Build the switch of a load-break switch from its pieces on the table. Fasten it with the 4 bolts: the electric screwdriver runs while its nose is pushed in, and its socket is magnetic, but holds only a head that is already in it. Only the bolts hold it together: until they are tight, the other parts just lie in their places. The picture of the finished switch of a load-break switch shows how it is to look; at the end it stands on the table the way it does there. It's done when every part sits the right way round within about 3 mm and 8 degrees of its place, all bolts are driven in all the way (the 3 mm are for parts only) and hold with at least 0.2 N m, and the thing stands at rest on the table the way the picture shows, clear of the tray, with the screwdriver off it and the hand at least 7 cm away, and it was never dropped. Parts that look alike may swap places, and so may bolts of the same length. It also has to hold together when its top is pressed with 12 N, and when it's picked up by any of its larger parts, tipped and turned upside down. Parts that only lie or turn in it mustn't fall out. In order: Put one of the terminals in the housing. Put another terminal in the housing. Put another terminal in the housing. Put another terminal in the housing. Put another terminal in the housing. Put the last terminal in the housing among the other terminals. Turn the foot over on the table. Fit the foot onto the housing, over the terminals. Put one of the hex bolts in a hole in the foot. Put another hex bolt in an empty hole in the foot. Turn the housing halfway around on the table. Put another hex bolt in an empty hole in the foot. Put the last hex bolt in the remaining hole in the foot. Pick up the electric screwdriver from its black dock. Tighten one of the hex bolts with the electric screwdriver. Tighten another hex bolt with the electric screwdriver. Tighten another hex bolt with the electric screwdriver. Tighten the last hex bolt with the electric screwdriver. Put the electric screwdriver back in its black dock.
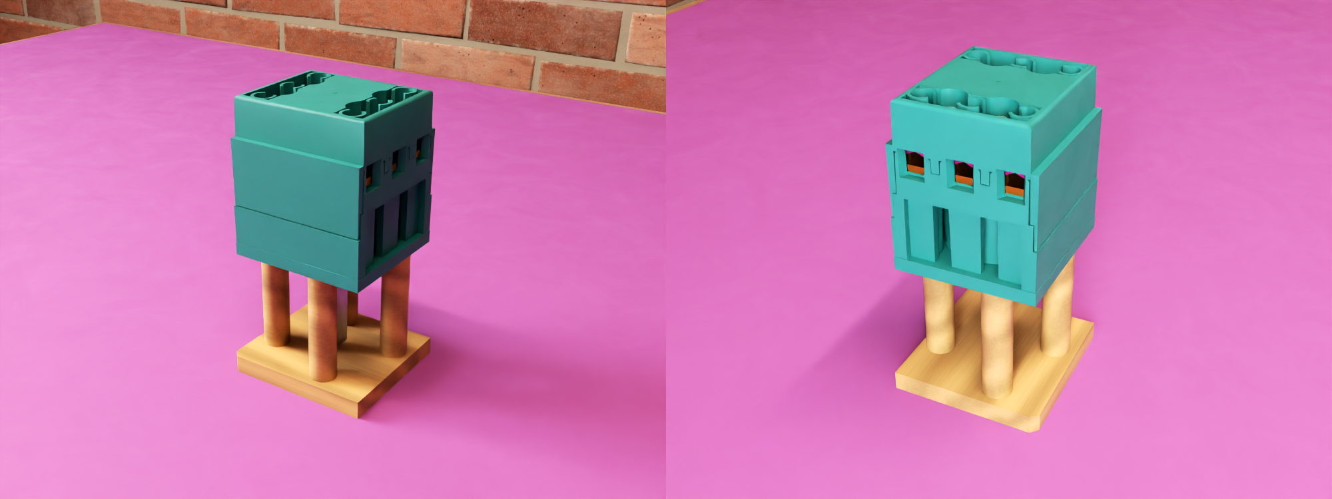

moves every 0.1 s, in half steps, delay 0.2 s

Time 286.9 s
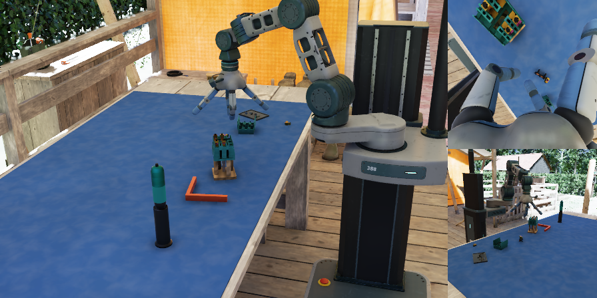C524 R503661699500600500487500599017t500481657i624500638m500518658r376500639e555567657

B473500501
B486500501
R499498497
hold
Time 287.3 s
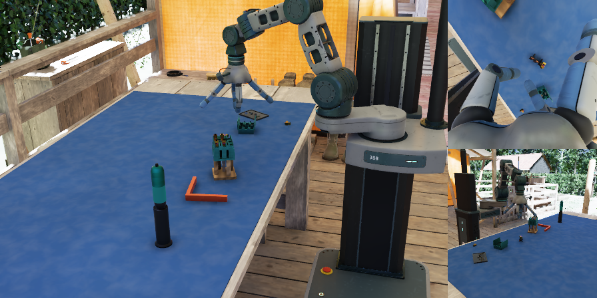C524 R508661716500600500486500599017t500481657i624500638m500518658r376500639e560567673

R502500501501502498500
hold
R500500500500500500500
hold
